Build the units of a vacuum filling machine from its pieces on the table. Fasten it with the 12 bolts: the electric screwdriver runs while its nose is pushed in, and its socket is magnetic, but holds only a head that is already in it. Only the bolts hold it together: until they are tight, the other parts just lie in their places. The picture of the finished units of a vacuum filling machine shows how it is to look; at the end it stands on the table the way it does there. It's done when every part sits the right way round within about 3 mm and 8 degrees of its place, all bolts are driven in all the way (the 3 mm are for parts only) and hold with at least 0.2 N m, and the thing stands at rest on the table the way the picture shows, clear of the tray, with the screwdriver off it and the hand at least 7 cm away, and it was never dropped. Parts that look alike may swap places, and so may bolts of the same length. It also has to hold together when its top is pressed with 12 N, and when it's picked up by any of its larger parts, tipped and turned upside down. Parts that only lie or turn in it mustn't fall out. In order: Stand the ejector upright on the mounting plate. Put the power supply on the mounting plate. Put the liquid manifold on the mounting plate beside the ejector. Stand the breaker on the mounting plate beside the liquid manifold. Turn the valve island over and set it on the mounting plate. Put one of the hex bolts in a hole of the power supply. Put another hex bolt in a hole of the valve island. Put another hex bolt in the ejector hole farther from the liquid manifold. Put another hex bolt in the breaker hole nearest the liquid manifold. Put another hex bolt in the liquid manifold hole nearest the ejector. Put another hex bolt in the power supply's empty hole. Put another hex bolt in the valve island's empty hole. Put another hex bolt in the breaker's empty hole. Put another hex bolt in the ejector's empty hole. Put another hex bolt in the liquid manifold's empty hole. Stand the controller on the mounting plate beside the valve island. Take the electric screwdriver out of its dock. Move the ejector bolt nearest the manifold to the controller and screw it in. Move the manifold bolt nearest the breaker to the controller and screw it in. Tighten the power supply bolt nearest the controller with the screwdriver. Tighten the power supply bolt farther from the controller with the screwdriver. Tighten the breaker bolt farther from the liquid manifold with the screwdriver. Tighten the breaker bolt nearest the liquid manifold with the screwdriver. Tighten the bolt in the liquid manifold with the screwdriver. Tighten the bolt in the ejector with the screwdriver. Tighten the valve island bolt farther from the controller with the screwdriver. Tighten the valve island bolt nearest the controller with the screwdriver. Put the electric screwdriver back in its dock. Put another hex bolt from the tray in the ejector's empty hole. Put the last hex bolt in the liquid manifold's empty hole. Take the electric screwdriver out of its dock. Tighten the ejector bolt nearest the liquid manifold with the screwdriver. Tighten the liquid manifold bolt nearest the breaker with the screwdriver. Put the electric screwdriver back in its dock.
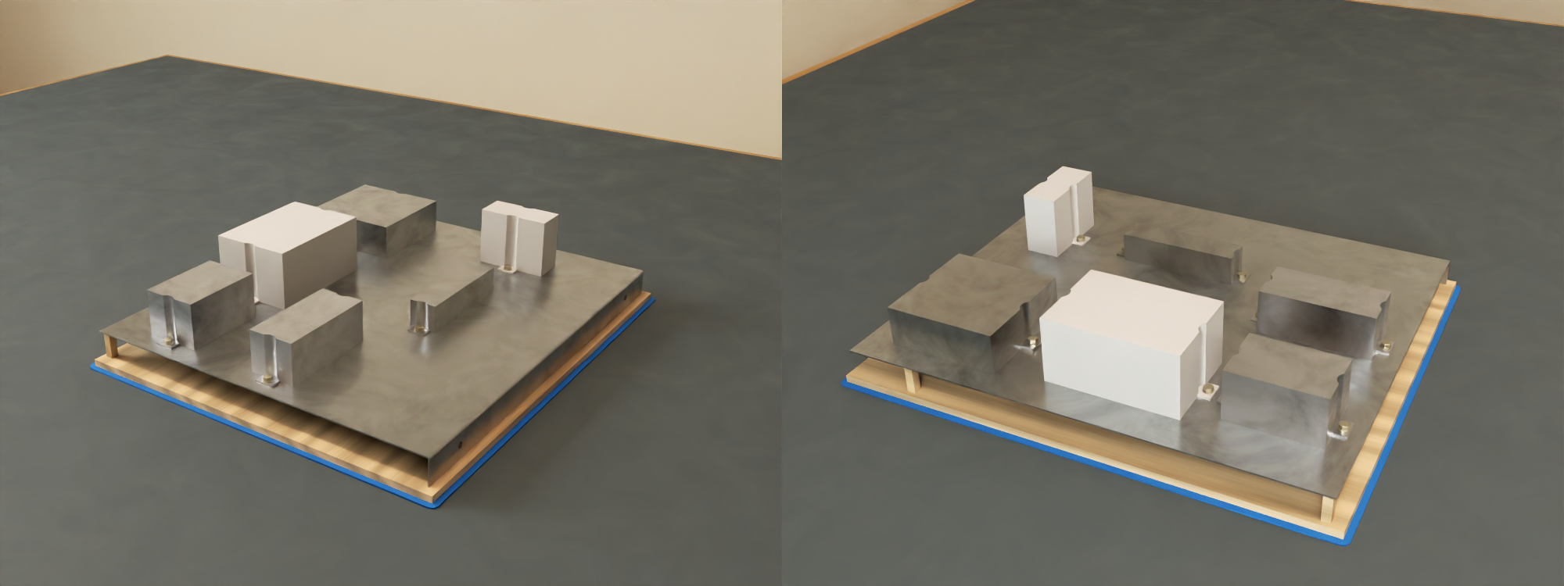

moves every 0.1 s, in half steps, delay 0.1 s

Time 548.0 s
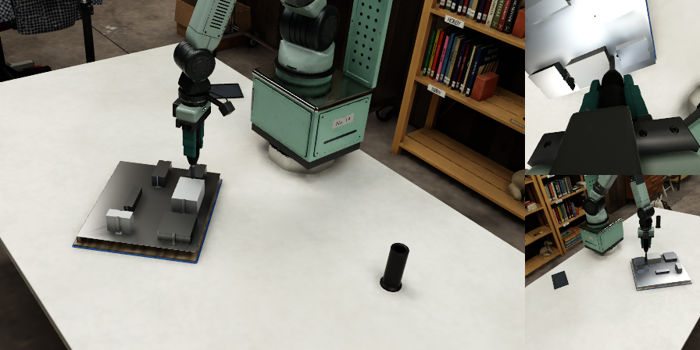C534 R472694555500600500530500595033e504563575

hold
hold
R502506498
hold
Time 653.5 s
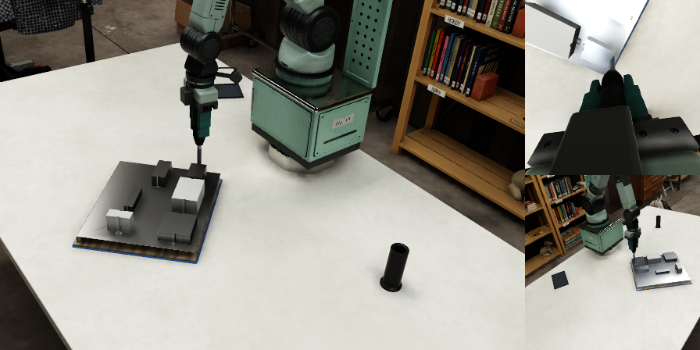C534 R474692575500600501445499584033e498558594

R504500501498464500500
R502502500498472500500
R500502500
R498502500498496498500
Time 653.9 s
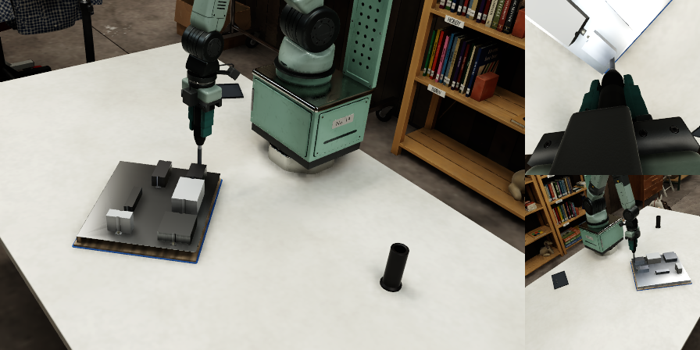C534 R475692575499600500428499569033e497558595

hold
R500500500
hold
hold
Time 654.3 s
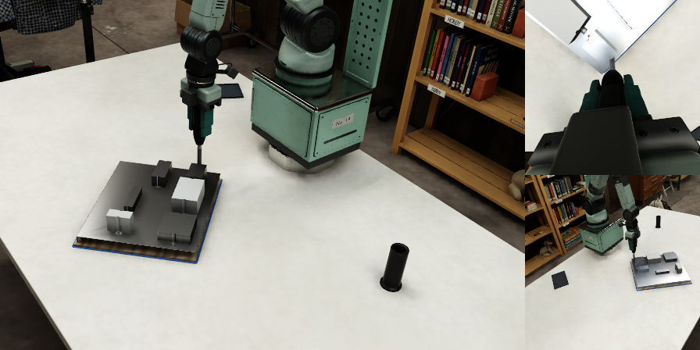C534 R474692575500600500427500569033e496558596

hold
hold
hold
hold
Re504502490
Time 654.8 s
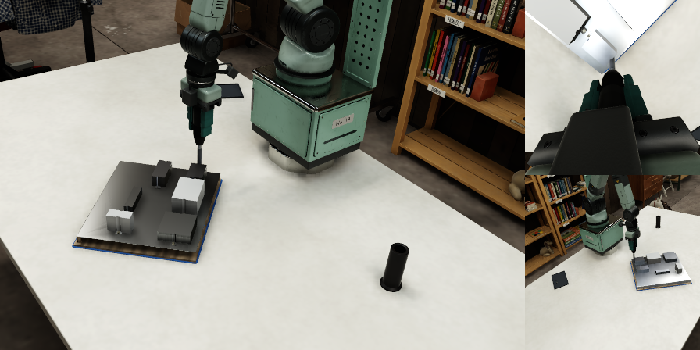C534 R474692575500600500427500569033e496558596

hold
R500502498500500500500
hold
R500504500
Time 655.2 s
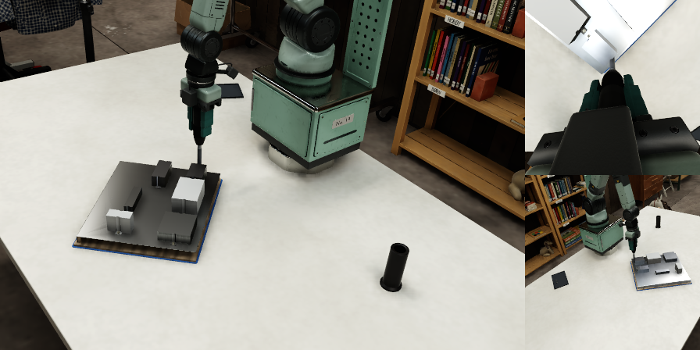C534 R474692575500600500427500569033e498558594

R500506500
R500506500
hold
R500506500
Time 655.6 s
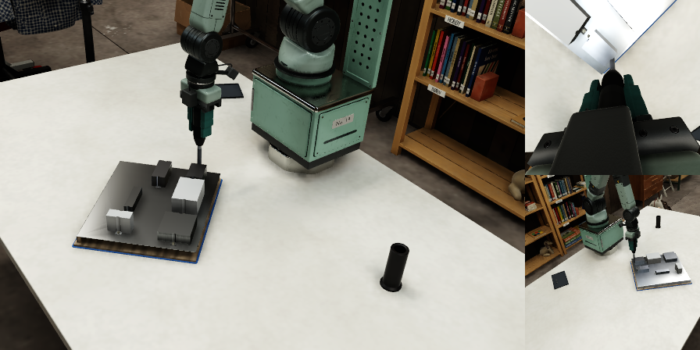C534 R474693575500600500427500569033e497558594

hold
hold
R500506500
hold
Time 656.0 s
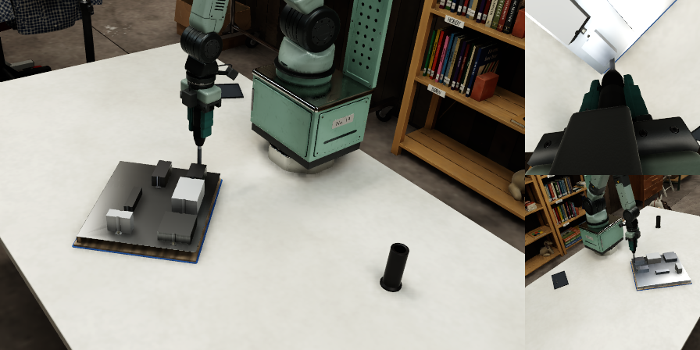C534 R474693575500600500427500569033e497558594

hold
R500506498
hold
R500506500
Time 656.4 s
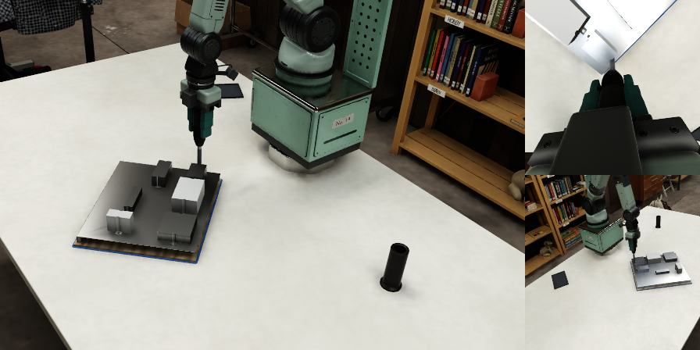C534 R474693575500600500427500569033e497558594

hold
hold
R500506500
hold
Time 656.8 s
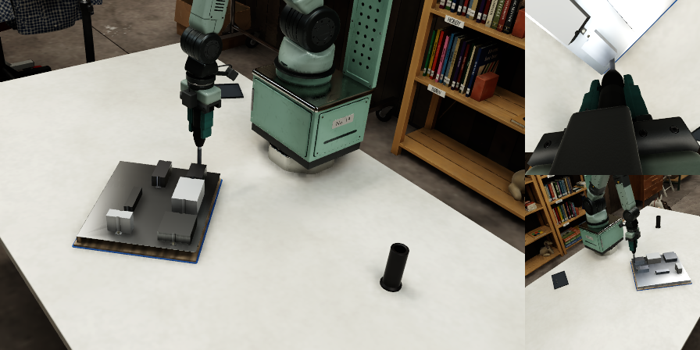C534 R474693575500600500427500569033e497559594

R500506500
hold
R500508500
hold
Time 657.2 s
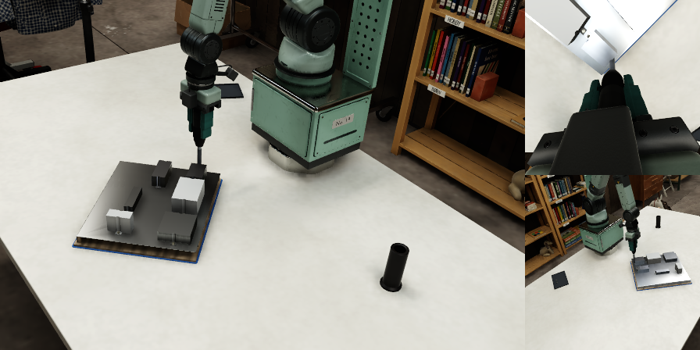C534 R474694575500600500427500569033e496559594

hold
hold
hold
hold
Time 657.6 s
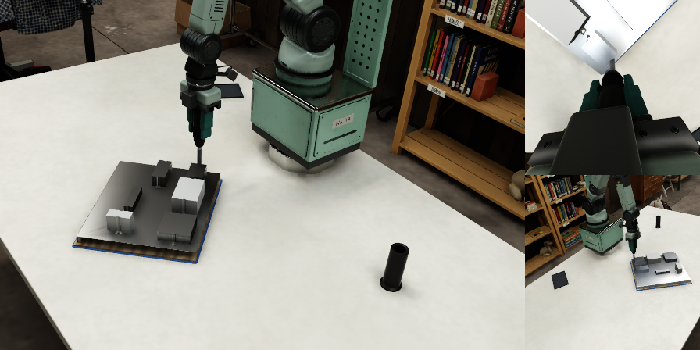C534 R474694575500600500427500569033e496559594

hold
hold
R500508498
hold
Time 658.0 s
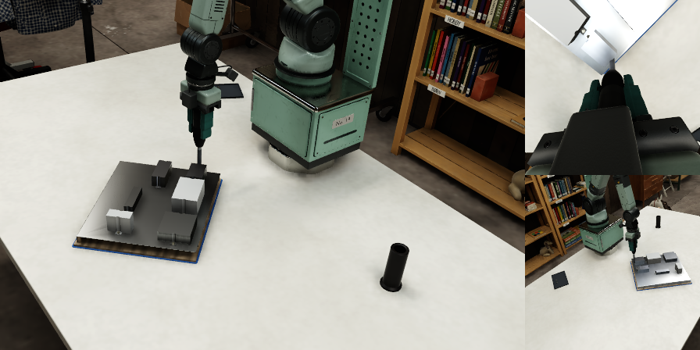C534 R474694575500600500427500569033e496559593

R500506500
hold
hold
hold
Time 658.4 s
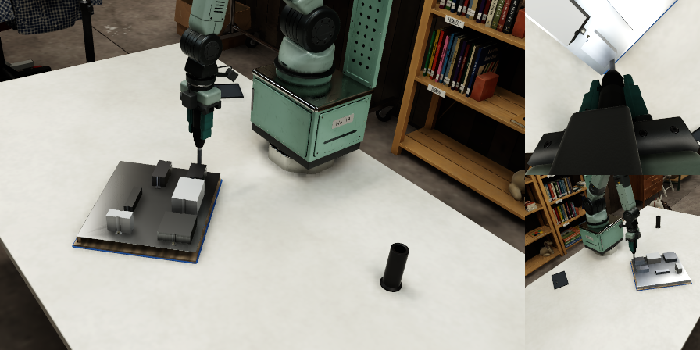C534 R474694575500600500427500568033e496559594

hold
hold
hold
hold
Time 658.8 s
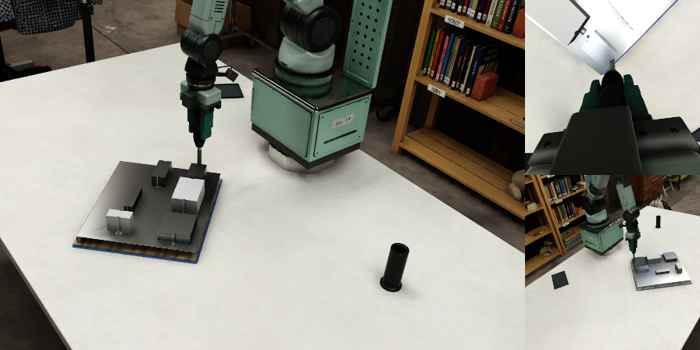C534 R474694575500600500427500569033e496559593

hold
hold
hold
hold
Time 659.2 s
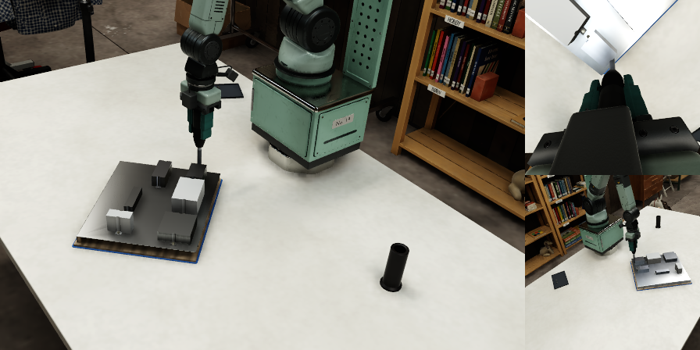C534 R474694575500600500427500569033e496559593

hold
hold
R500504500
R500492500
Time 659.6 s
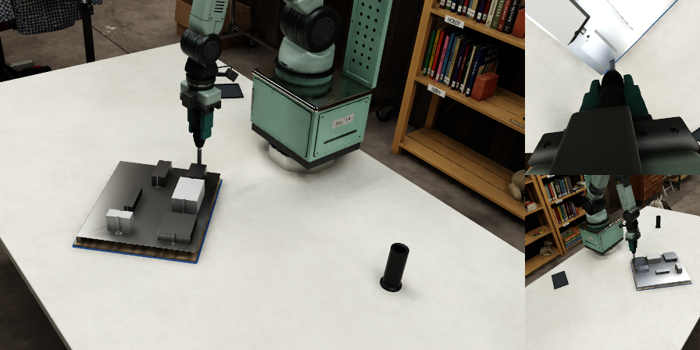C534 R474694575500600500427500569033e496559594

R502476500
R501458504
R501442504500506500500
R499442492500522500500
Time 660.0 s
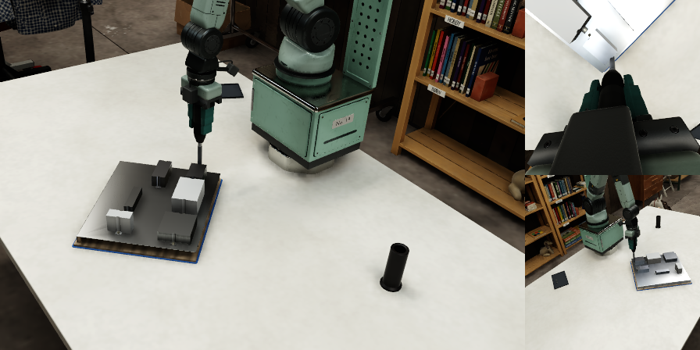C534 R474687576500600500428500569033e503554599

R496452479500540500500
R493472468500556500500
R493486460500566500500
R493492458500568500500
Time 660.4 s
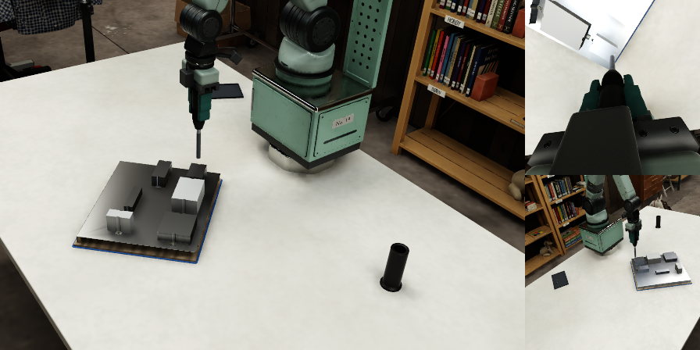C534 R474679571500600500454500589033e509552597

R495492457498570500500
R497492457498570500500
R497494459500566500500
R496506465500556500500
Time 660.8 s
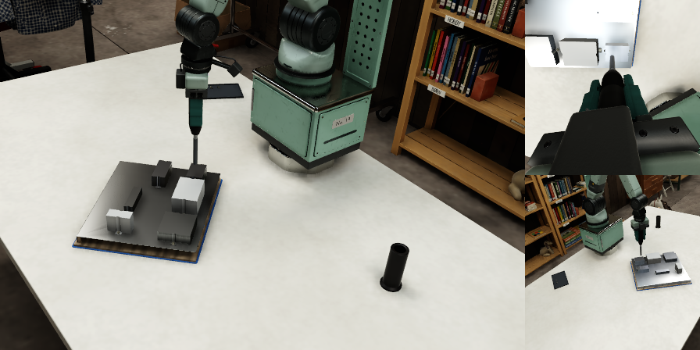C534 R472678561500600500505500600033e510553591

R499522473500542500500
R500536488498522500500
R499544496498508500500
R498542500
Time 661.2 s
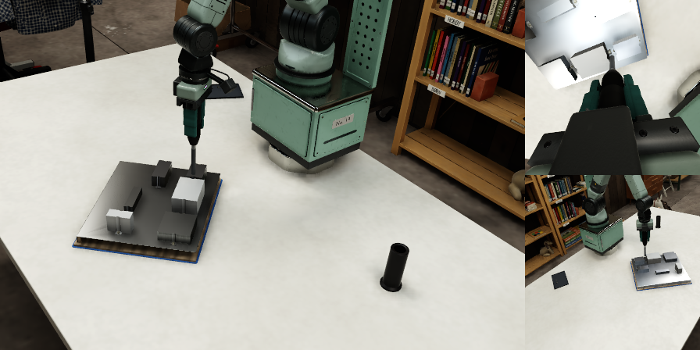C534 R472684557500600499531501595033e507558584

R500534502
R500516502
hold
hold
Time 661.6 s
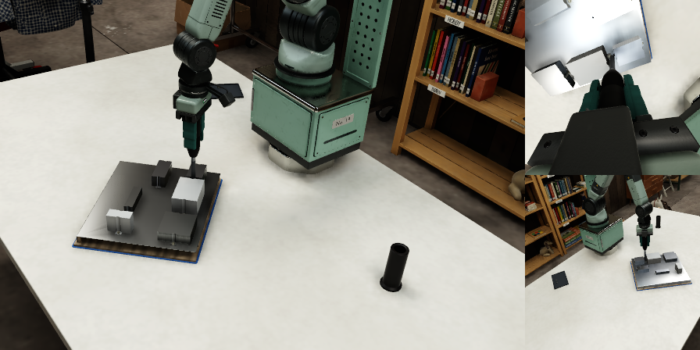C534 R472690557500600499531501595033e504560582

hold
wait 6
R500500500502500500500
R501502504
R503504509
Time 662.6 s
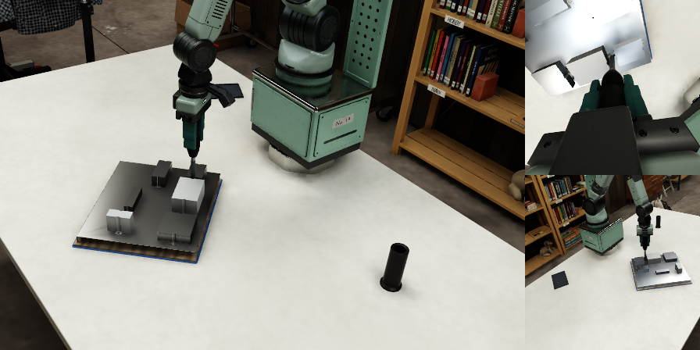C534 R472690557500600500531500595033e504560581

R503506509
R501506504500498500500
R500504502
hold
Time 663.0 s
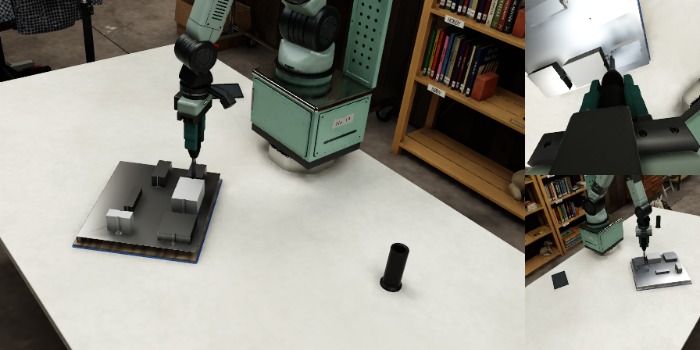C534 R472691558500600500530500595033e503561581

hold
R500498500502500498500
hold
hold
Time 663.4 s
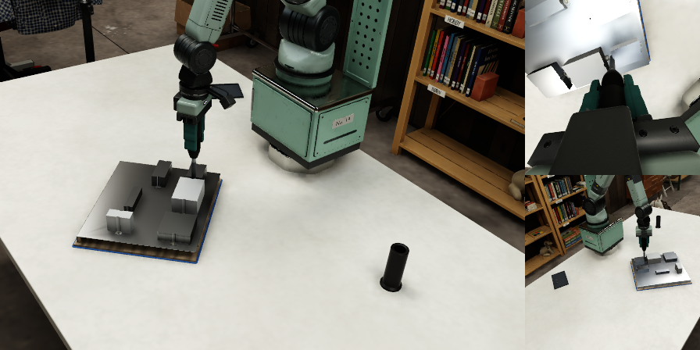C534 R472691558500600500530500595033e503561581

hold
hold
R502500500
R500502500500494500500
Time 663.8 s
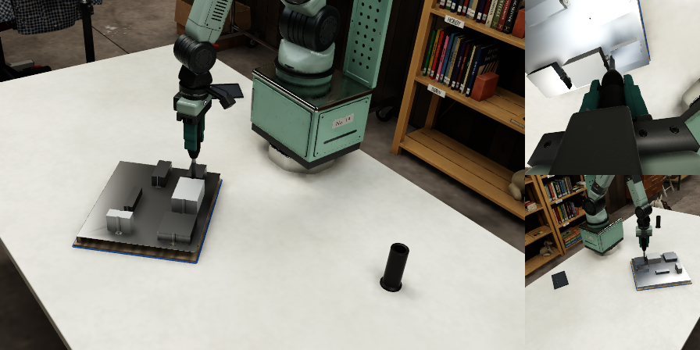C534 R472691558500600500530500595033e503561581

R498502502500480500500
R498502500500468498500
R498502500500464500500
R500502498500464500500
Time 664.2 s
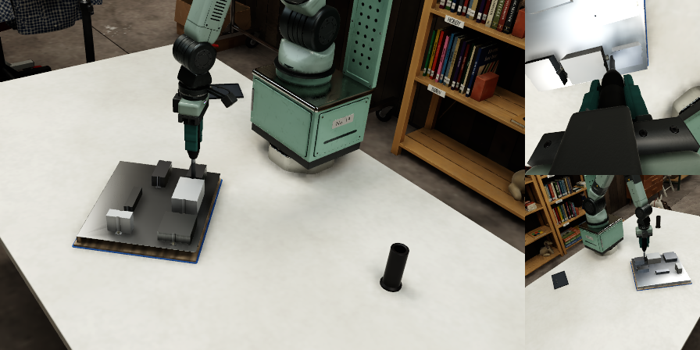C534 R472692558500600500510500600033e501561582

R502502498500464500500
R504500499500462500500
R504500499500462500500
R502502500500464498500
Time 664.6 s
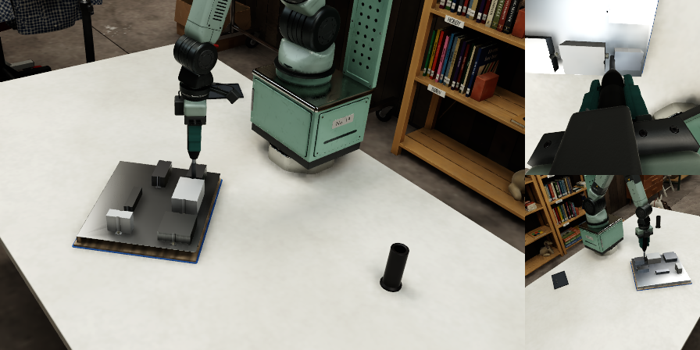C534 R473692557500600500482500598033e500561583

R501500504500464500500
R501500504500462500500
R499500504500464498500
R499502504502464498500
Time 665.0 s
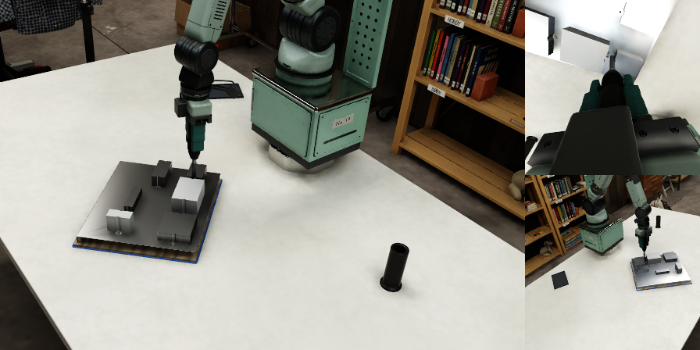C534 R472692558500600500456500590033e498561586

R499500504502464498500
R498500502502462498500
R496502499502464498500
R498502500502470500500
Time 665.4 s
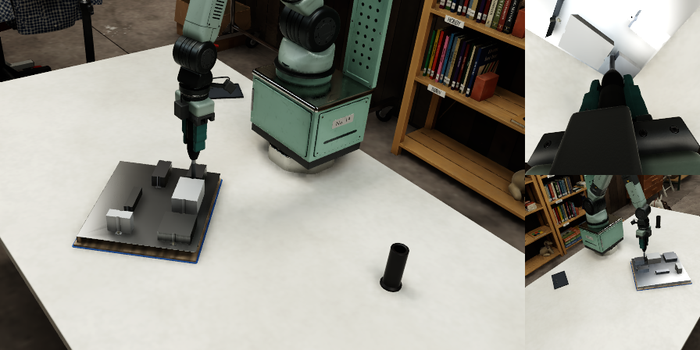C534 R472692558500600500433501574033e496561588

R502502500502484500500
hold
R502500500
hold
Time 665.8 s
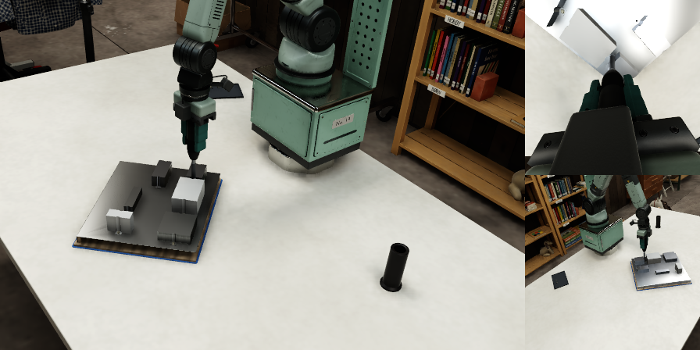C534 R472692558500600500427500569033e496561588

hold
hold
R500502500
hold
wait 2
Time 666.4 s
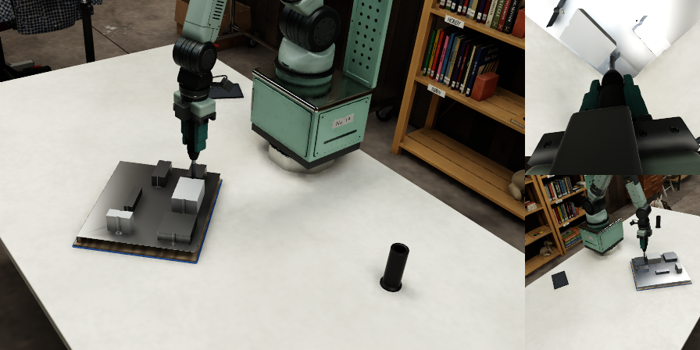C534 R472692558500600500428500569033e496561588

Re508500489
hold
R502502500
R502504500
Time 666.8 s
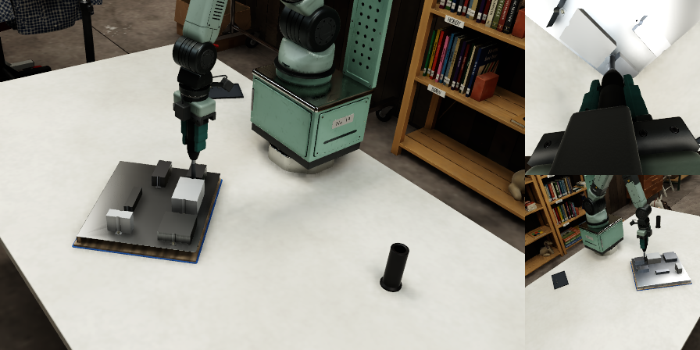C534 R472692558500600500428500569033e497561587

hold
R502506500
hold
R500506500
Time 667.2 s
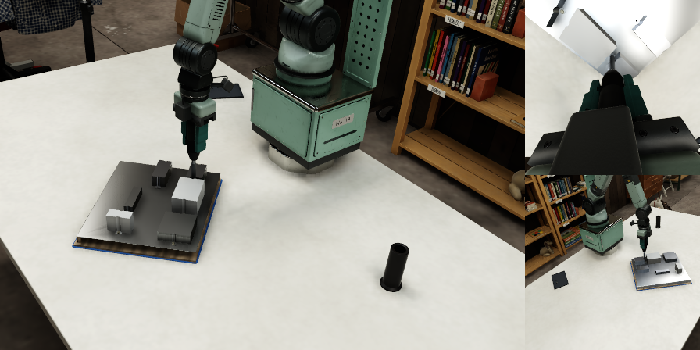C534 R472693558500600500428500569033e497561586

hold
R502506500
R502506500
hold
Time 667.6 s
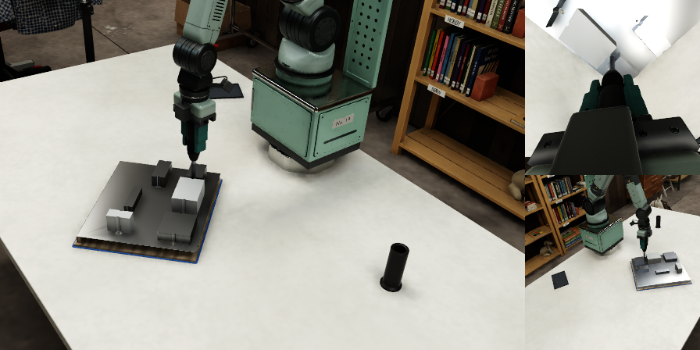C534 R472693558500600500428500569033e497562586

R500506500
R500508500
hold
hold
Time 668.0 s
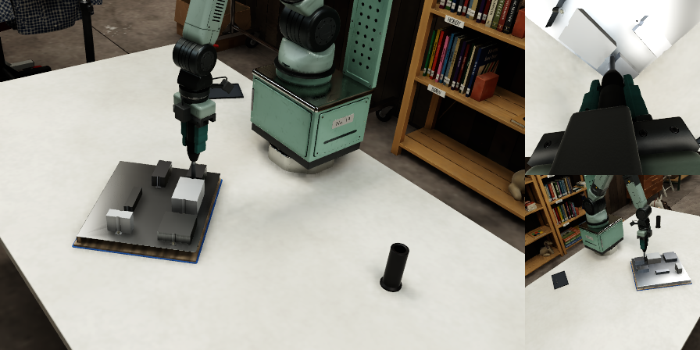C534 R472693558500600500428500569033e496562586

R502506500
hold
hold
R502508500
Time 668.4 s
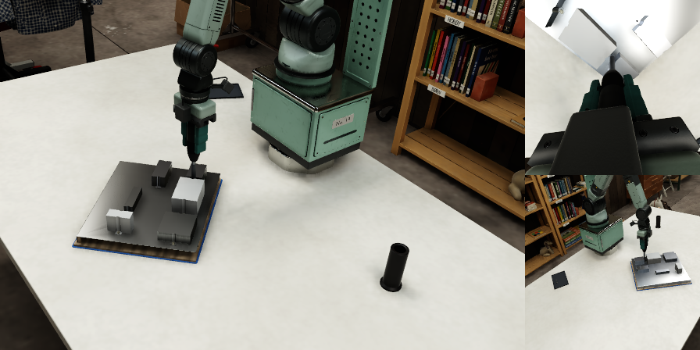C534 R472693558500600500428500569033e497562586

hold
hold
hold
hold
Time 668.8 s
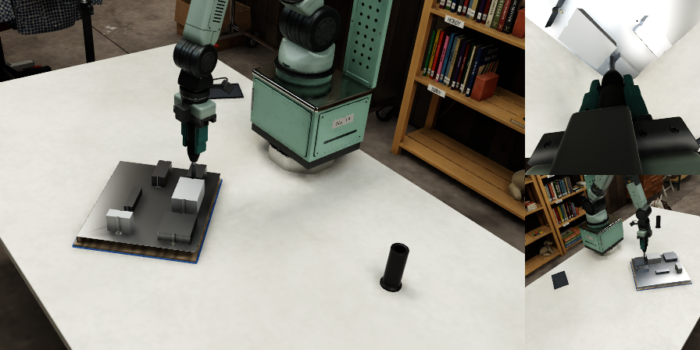C534 R472694558500600500428499569033e497562585

hold
R500508500
hold
hold
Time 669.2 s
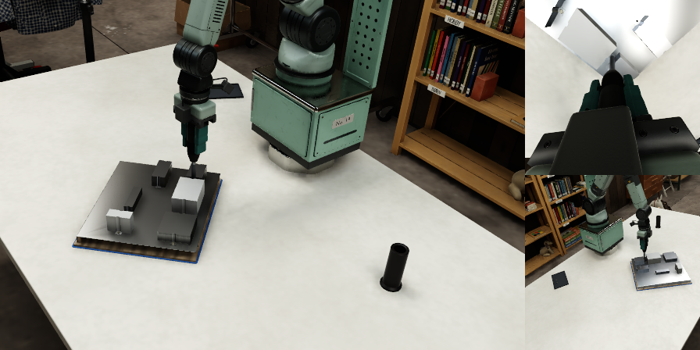C534 R472694558500600500428500569033e496562585

hold
hold
R502508502
hold
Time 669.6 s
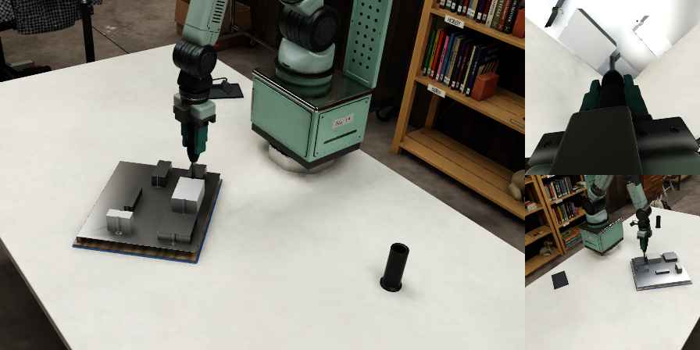C534 R472694558500600500428500569033e496562585

hold
hold
hold
hold
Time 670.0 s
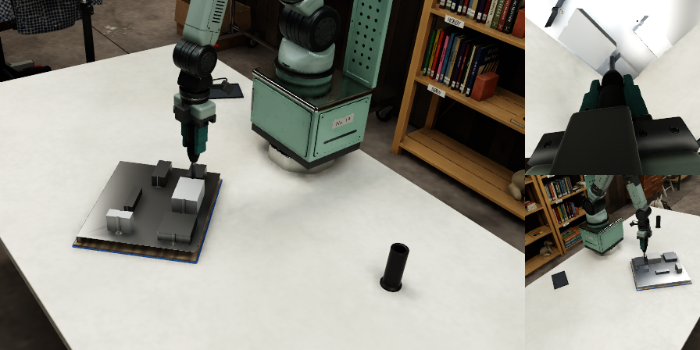C534 R472694558500600500428500569033e496562586

R502508500
hold
hold
hold
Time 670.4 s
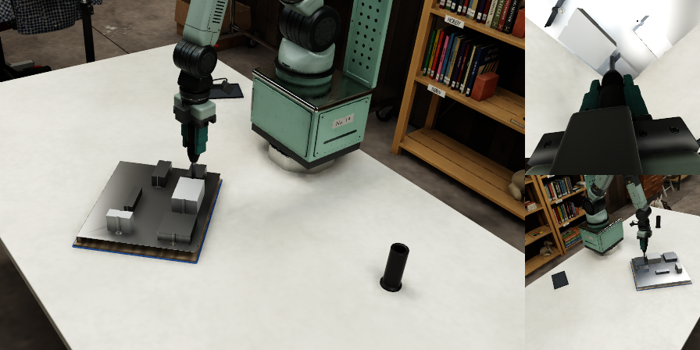C534 R472694558500600500428500569033e496562585

hold
hold
hold
Re502504488
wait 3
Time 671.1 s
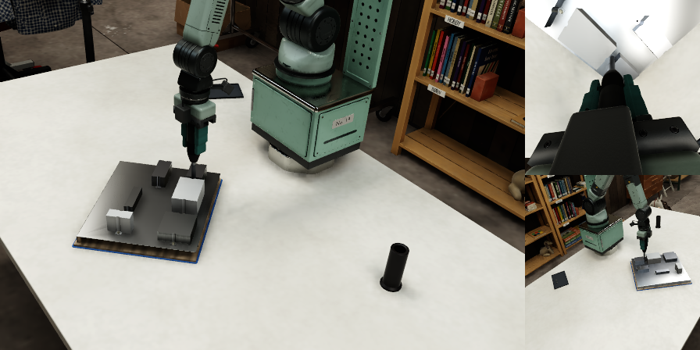C534 R472694558500600500428500569033e497562584

R502504500
R502494500
R502480500
R501462496
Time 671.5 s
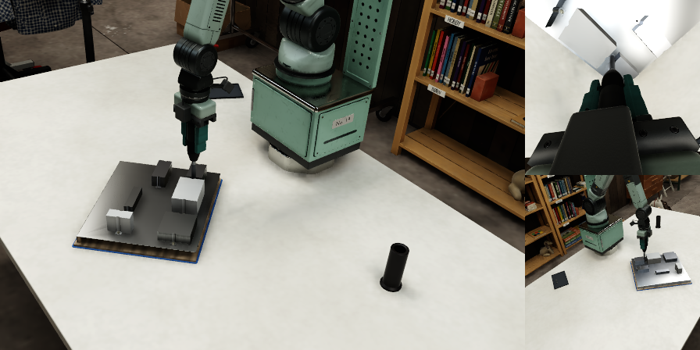C534 R472692558500600500428500569033e498561585

R502446490
R512442476
R528446458500498500500
R545462441
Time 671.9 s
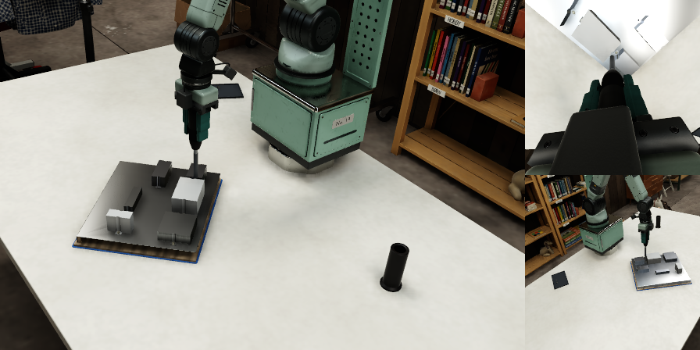C534 R475681553500600501427500569033e506556589

R559476429
R569486431500498500500
R574486436
R583486445
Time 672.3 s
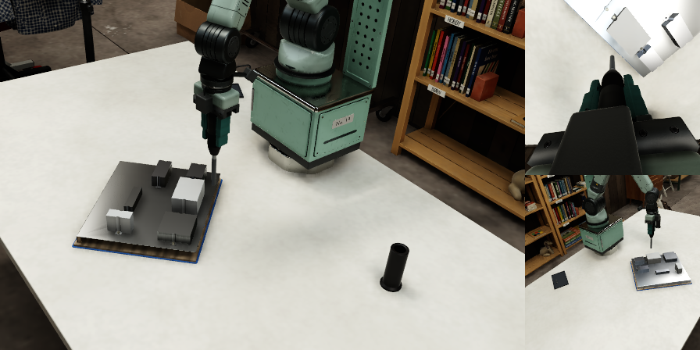C534 R489677538500600501427499568033e514555584

R587486452
R588486458498498498500
R592486459
R594488463500498500500
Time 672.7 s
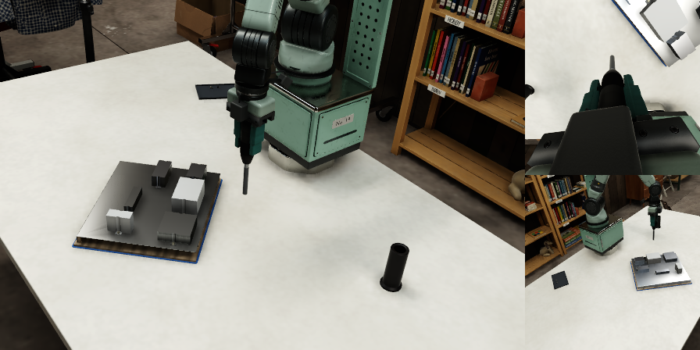C534 R509674528501600500426500567033e522554581

R595492466
R593492465
R593490465
R594490463
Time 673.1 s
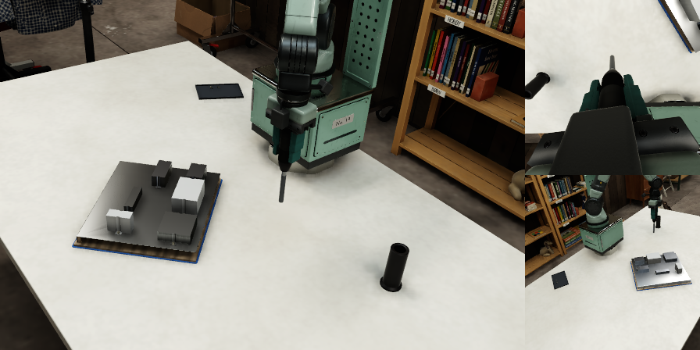C534 R530672520500600501426500567033e531555577

R590490461500498498500
R591490457
R589490455
R590488451498498500500
